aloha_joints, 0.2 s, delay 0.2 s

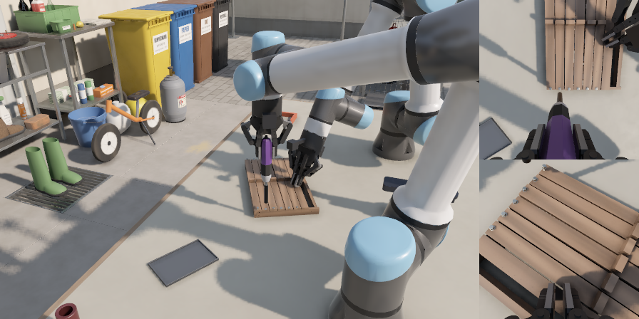R joints 35 12 142 178 80 -23, 323 -18 813, 22 38 -90, 87 -50 0, 9. L joints 23 -10 119 108 90 139, 373 143 979, 0 0 -100, -89 -45 0, 29. Camera 72 1046 1454, 34 -82 -47, -93 -38 -2
[0.398, -0.183, 2.070, 1.888, 1.572, 2.432, 0.34, 0.614, 0.202, 2.484, 3.109, 1.389, -0.395, 0.10]

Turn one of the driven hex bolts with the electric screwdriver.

[0.398, -0.183, 2.068, 1.885, 1.572, 2.432, 0.21, 0.616, 0.226, 2.486, 3.128, 1.390, -0.393, 0.11]
